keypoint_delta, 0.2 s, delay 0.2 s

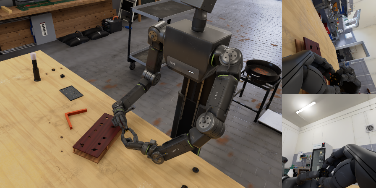R -9 884 966, 41 30 -86, -42 -78 -47, 17, tips 13 23 105, 21 51 106, 5 53 105, -8 34 51, -18 33 47. L -4 897 953, -46 -33 83, 88 -33 35, 20, tips 13 -17 105, 20 -52 106, 6 -48 106, -8 -35 51, -18 -34 45. Base. Camera 1787, 4 57 82, 100 -8 0

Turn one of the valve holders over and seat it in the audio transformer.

R500500500494489493506512507t501506499i499496499m500499500r500500500l500500500 L500500500504498502496501499t500501500i500499500m500498500r500500500l501500499
